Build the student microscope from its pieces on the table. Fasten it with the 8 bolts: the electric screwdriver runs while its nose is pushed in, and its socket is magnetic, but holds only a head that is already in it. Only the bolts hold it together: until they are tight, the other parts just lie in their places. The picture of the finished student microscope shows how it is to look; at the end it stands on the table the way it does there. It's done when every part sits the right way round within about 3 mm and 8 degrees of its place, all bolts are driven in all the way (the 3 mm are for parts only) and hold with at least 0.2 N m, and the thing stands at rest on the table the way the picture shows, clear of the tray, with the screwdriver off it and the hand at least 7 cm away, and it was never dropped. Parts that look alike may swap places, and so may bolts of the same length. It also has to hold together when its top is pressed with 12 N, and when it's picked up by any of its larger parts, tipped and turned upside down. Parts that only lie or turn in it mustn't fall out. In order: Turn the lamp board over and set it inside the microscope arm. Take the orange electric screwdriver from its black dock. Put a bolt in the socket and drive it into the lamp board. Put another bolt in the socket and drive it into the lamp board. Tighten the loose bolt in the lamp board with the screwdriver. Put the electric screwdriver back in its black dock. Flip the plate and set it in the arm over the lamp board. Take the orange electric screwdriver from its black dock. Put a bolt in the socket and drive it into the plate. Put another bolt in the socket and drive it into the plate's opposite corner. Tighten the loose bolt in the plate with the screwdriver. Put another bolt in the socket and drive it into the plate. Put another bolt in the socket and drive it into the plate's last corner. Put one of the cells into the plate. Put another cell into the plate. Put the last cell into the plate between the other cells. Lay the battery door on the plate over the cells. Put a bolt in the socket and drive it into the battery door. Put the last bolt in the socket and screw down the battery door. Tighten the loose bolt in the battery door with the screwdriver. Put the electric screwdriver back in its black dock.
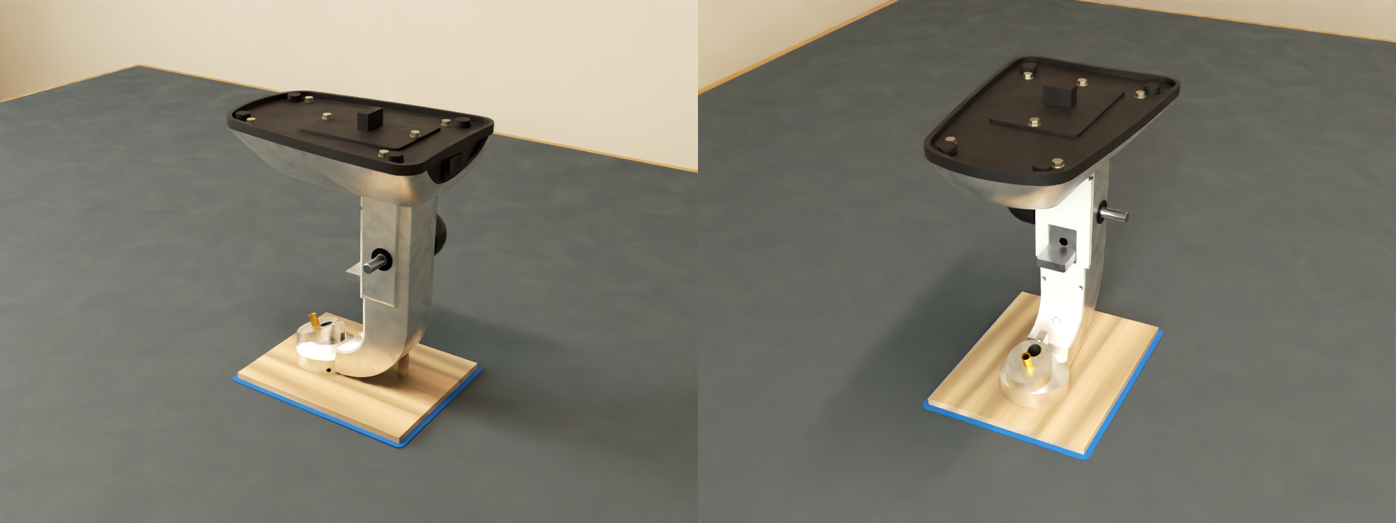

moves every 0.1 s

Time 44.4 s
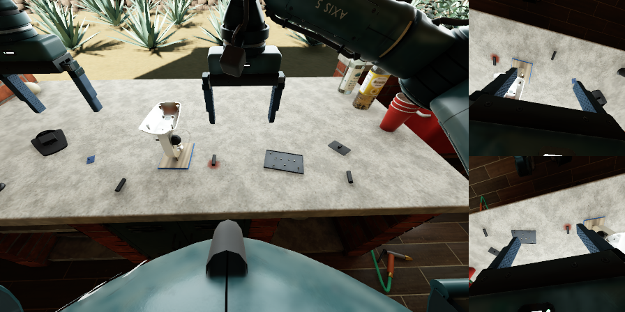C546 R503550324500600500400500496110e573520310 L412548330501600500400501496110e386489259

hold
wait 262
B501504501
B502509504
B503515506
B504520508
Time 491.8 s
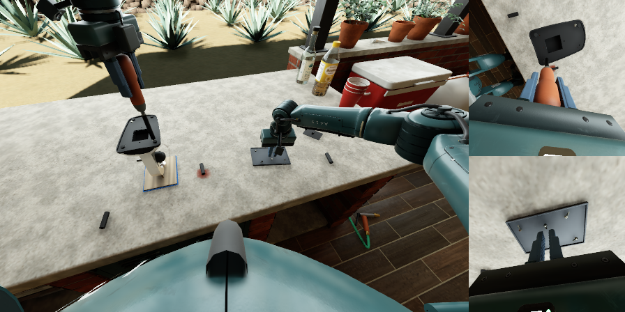C546 R536622369499599517400500494010e585545307 L443544342498600499524502597034e397501284

L500499500
hold
hold
hold
hold
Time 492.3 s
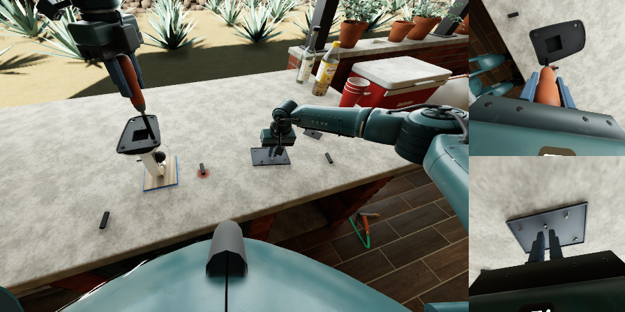C546 R536623369499599517400500494010e585545307 L443544342498600499524502597034e397501285

hold
hold
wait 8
L499501499
L499503499
L499505499
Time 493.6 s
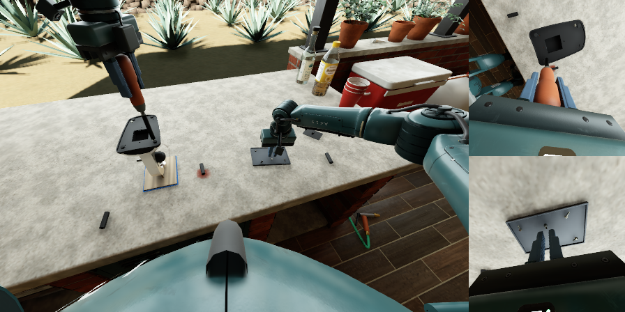C546 R536622369499599517400500494010e585545307 L442544341499600499524501597034e397502284

hold
L500504500
L500504500
hold
L499504501
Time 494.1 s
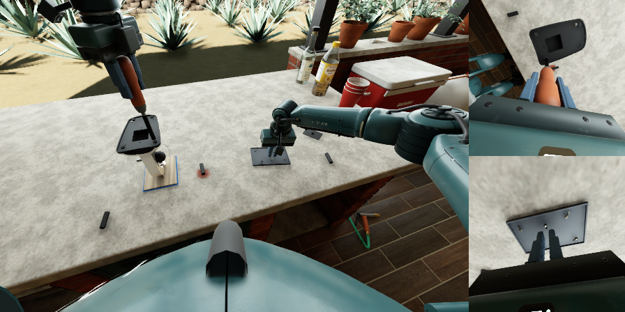C546 R536622369499599517400500494010e584545307 L443544341499600499524501597034e397502284

L499504501
L499503501
L499504500
hold
hold
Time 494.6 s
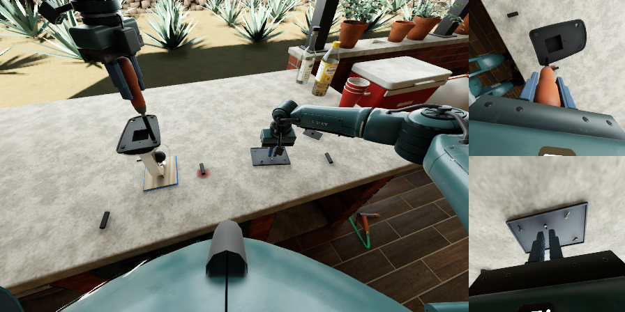C546 R536622369499599517400500494010e585545307 L443545341499600499524501597034e396502285

hold
hold
hold
L499504500
hold
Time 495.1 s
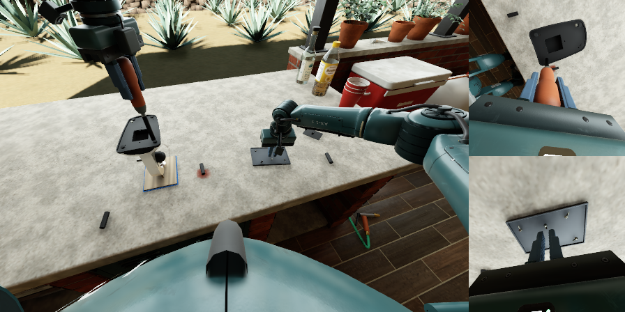C546 R536622369499599517400500494010e585545307 L442545341499600499524501597034e396502284

hold
hold
hold
L500504501
hold
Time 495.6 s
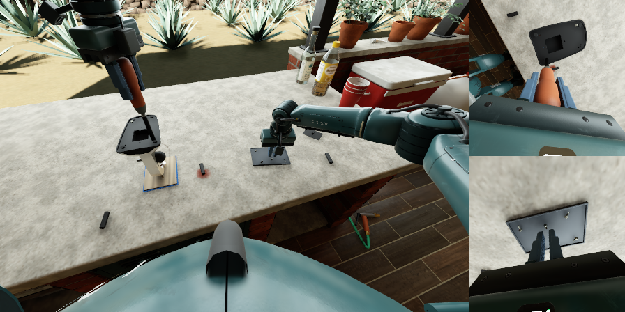C546 R536622369499599517400500494010e585545307 L443545341499600499524501597034e396502285

hold
L499504500
hold
hold
hold
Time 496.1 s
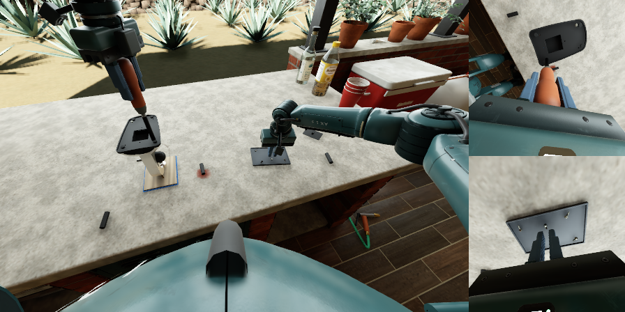C546 R536622369499599517400500494010e585545307 L442545341499600499524501597034e396502284

hold
hold
hold
L499504500
hold
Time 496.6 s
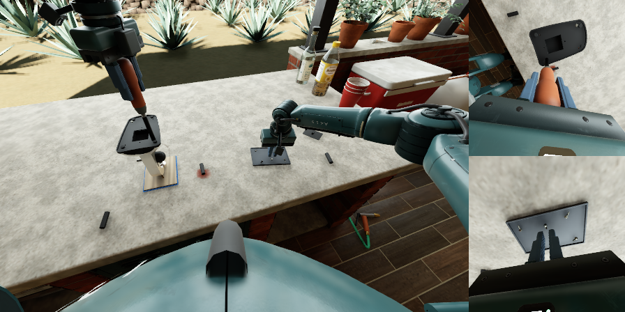C546 R536622369499599517400500494010e585545307 L442545341499600499523501597034e396502284

L500504501
hold
hold
L499504500
hold
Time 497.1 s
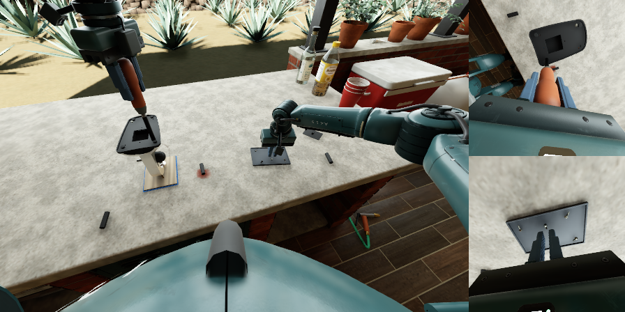C546 R536622369499599517400500494010e585545307 L443545341499600499524501597034e396502285

hold
hold
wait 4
Le496548518
hold
hold
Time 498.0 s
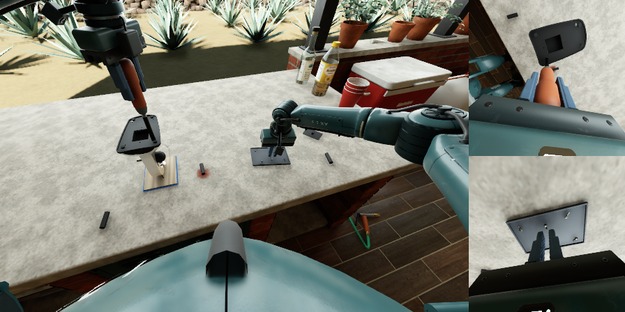C546 R536622369499599517400500494010e585545307 L443545341497600499525501597034e396512289

hold
L500502500
L500501501e500496499
L500494501e501489497
L500486500e503483495
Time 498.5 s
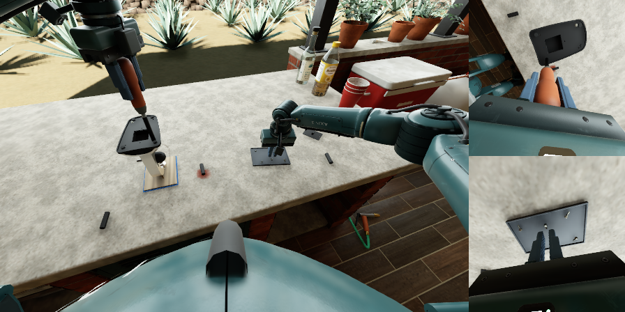C546 R536623369499599517400500494010e584545307 L443545341499600499524502597034e396512289

L500481499
L500482499e504485496
L500489500
hold
L500499500
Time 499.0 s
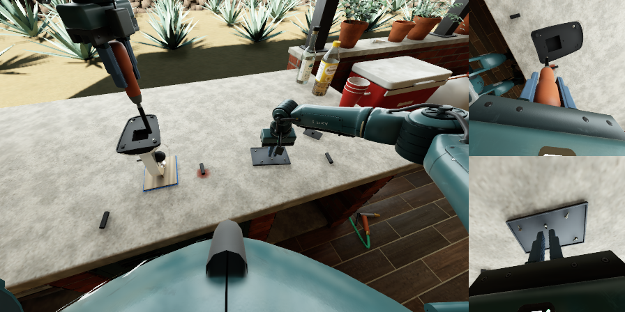C546 R536622369499599517400500494010e585545307 L442538341498600499524502597034e397506287

hold
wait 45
R500503500500501500500
R500505500500502500500
R500505499500502500500
R500504499500502500500
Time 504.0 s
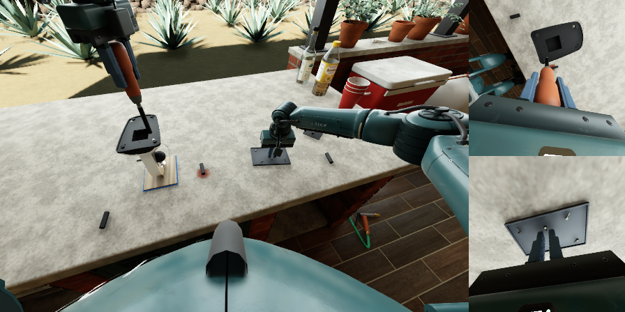C546 R536624369499599517400500496010e584546307 L442538341498600499524502597034e397506287

R500503499
R500503500
R500503500
R500504500
R501503500
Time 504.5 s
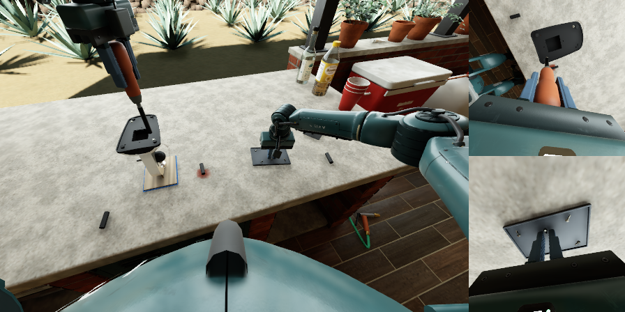C546 R536626369499599517400500497010e584547307 L442538341498600499524502597034e397506287

R501503500
R500500500
hold
R500500500
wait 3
R500500500500500500490
hold
hold
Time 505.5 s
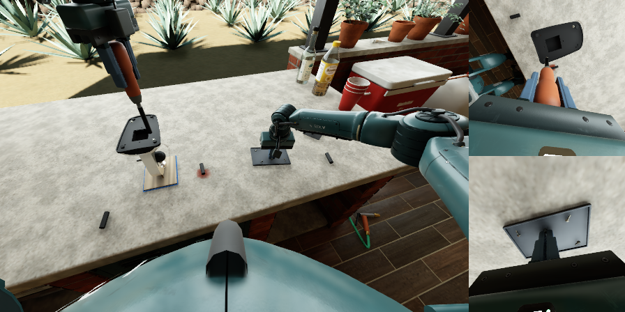C546 R536626369499599517400500497002e584547307 L442538341498600499524502597034e397506287

hold
hold
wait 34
L501499500500501500500
R501499500 L503498500500504500500
R501496500 L505497500500509500500e504493500
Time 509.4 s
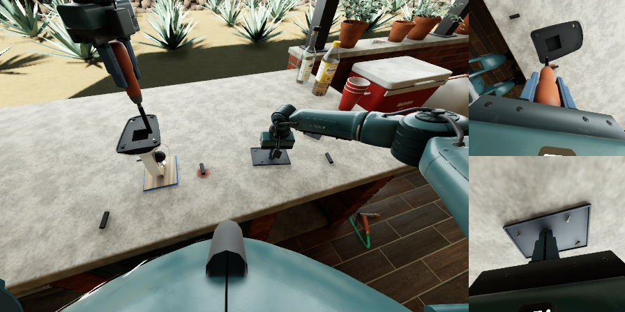C546 R536626369499599517400500497002e584547307 L443538341498600499525502597034e398506287

R500491500500501501500 L509496501500517500500e507487498
R498486500499503503500 L512495502500524500500e510485500
R497482499498507507500 L515494504500532499500
R493479498496511511500 L518493507499538499500
R488480495493515515500 L522493506499541500500e518497510
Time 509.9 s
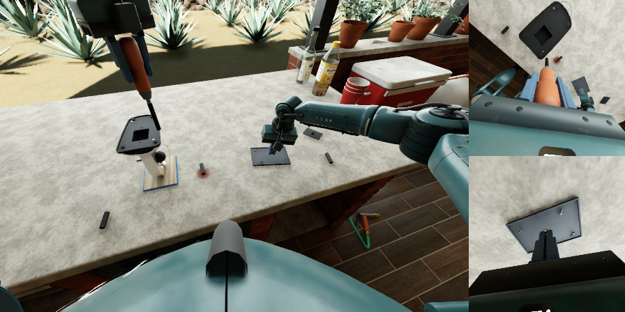C546 R535619368494599515400493504002e587544306 L448536343499600499562501578034e403502289

R482483494490518519500 L522493504500542500500e518490506
R475487492487521522500 L521493504500544499500
R470491490485523523500 L521495505500544499500
R466494489482523523500 L521497506500544499500
R464497488480522522500 L522497505500544499500e519497507
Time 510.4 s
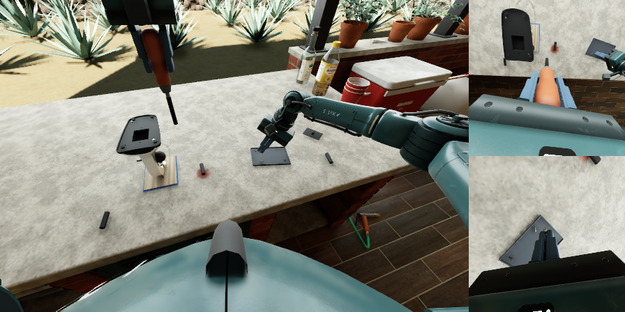C546 R521612364459591500420464548002e588549305 L460533346499600499600501505034e412500294

R462496487478521522500 L521498504500544499500e520493504
R462496486477521521500 L522500504500544500500
R463495487475519520500 L521503505500544500500
R464495488474517519500 L518507505500544499500
R466495489473515518500 L516511504500544499500
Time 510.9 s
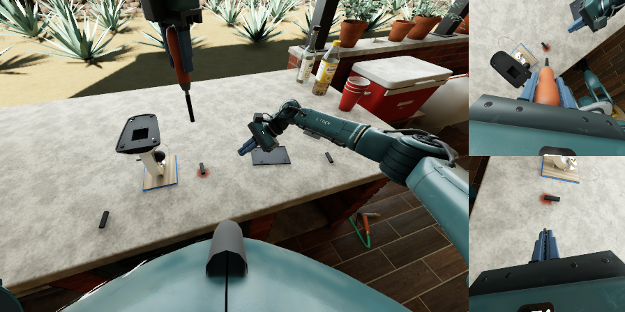C546 R504609357429570487454468583002e583559304 L470533349499600499579500438034e421500297

R469495490475513516500 L514515504500544499500
R474496491478510514500 L513518504500544499500e506509507
R480497493483507511500 L513519504500544499500
R487497496488504507500 L514519503500544500500
R492498498493502504500 L514518502500544500500
